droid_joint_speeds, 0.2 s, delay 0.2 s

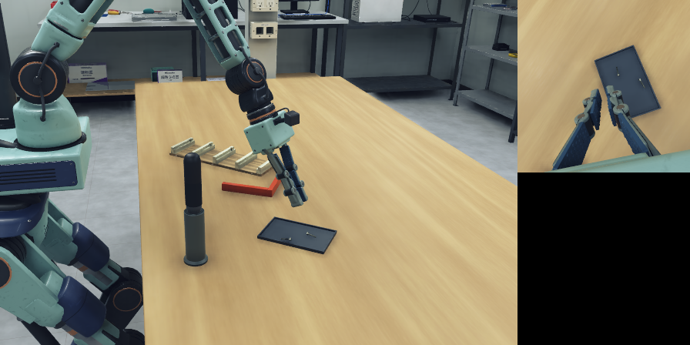R joints -2 34 -16 117 -42 8 74, 549 -168 832, 36 -30 -88, -68 -74 -2, 12. Torso joints 306. Base. Camera 230 -1149 1330, 21 89 -40, 97 -22 2

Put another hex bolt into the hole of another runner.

[-0.56, 0.76, -0.85, 0.11, 0.55, -0.89, -0.02, 0.91, 0.001, 0.000, 0.000, 0.00]
